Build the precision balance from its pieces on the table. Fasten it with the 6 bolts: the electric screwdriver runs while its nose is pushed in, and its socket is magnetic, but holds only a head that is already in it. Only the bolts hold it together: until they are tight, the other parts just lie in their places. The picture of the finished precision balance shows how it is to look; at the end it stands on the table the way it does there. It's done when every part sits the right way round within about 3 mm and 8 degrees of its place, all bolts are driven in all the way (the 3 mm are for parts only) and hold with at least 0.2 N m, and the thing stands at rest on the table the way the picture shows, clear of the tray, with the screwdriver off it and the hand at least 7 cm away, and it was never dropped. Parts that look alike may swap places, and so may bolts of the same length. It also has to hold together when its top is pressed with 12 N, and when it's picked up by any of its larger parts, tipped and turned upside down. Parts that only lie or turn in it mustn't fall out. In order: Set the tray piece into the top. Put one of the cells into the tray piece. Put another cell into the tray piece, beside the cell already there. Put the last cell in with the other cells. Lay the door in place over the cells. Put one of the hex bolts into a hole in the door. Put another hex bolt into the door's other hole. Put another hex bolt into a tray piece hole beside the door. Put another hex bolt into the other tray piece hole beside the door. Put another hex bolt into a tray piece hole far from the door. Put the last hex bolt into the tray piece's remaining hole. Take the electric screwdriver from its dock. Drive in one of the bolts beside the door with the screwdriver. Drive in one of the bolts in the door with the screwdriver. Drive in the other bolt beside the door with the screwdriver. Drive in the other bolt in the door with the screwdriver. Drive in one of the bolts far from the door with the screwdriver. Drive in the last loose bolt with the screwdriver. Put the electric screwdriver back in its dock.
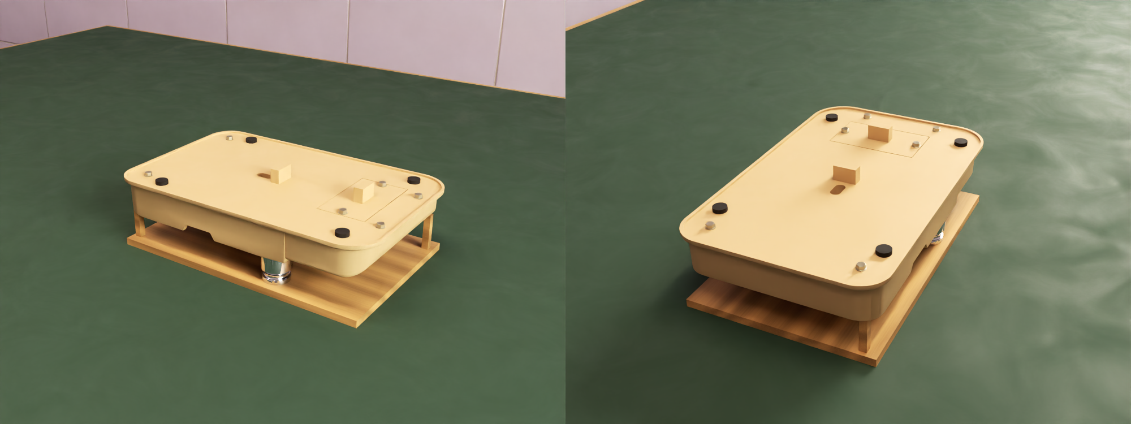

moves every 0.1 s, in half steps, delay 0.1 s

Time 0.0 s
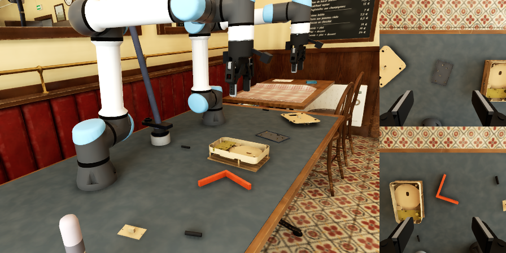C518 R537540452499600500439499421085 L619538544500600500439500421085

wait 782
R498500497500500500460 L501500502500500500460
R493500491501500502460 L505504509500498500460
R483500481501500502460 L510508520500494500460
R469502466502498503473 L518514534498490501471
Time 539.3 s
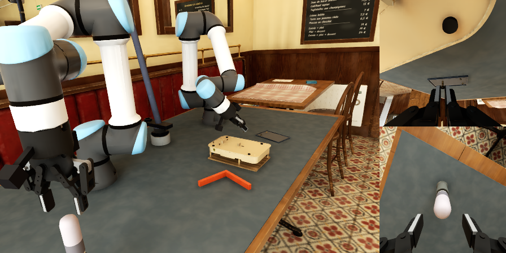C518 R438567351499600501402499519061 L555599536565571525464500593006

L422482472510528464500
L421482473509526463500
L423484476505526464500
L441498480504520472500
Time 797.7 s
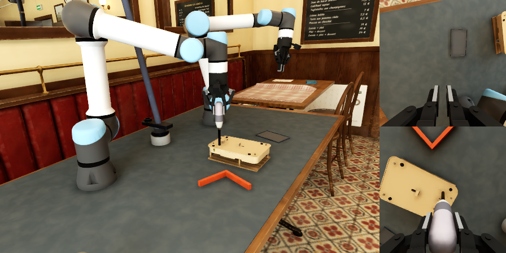C518 R526569507499600500402499519033 L621542606484597480421475444011

hold
hold
hold
hold
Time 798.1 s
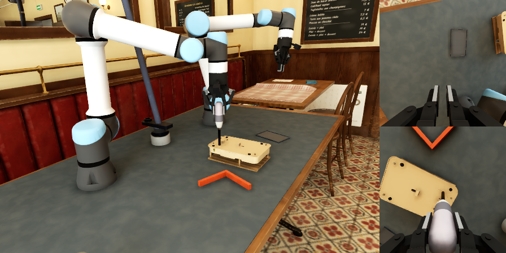C518 R526569507499600500402499519033 L621542606484597480421475444011

hold
hold
hold
hold
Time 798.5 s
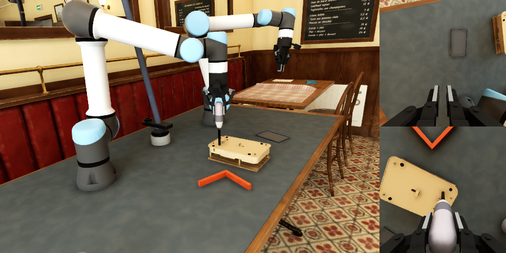C518 R526569507499600500402499519033 L621542606484597480421475444011

hold
hold
hold
hold
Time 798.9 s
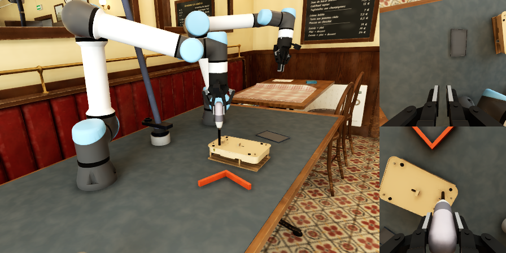C518 R526569507499600500402499519033 L621542606484597480421475444011

hold
hold
hold
hold
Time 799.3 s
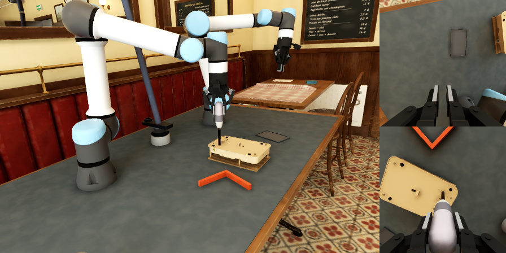C518 R526569507499600500402499519033 L621542606484597480421475444011

hold
hold
hold
hold
